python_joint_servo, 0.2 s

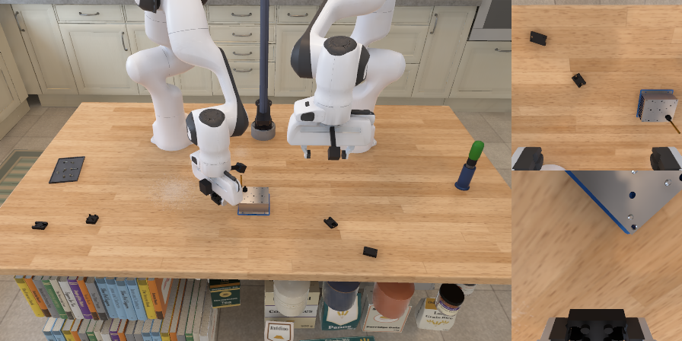R joints 38 18 -10 140 7 23 69, 492 -134 82, 0 0 -100, 72 69 0, 38. L joints 15 3 6 118 0 59 21, 581 162 312, 0 0 -100, 0 -100 0, 80. Camera 1416 6 894, -79 -2 -61, -2 100 0
right.servo_j([0.671, 0.309, -0.170, 2.436, 0.123, 0.402, 1.205])
right.gripper.move(0.038)
left.servo_j([0.263, 0.048, 0.100, 2.063, -0.006, 1.032, 0.367])
left.gripper.move(0.080)

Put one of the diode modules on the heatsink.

right.servo_j([0.793, 0.318, -0.194, 2.402, 0.154, 0.426, 1.532])
right.gripper.move(0.028)
left.servo_j([0.263, 0.048, 0.100, 2.064, -0.006, 1.030, 0.367])
